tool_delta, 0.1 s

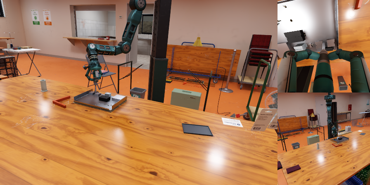R -308 371 1244, 1 100 1, -47 -1 88, 24, tips 0 -21 135, 18 10 134, -17 10 133. Base. Camera 494, 2 34 94, 100 -5 0

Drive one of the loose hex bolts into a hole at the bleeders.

R500500499500500500485t501513491i487485488m511495493 B500500500
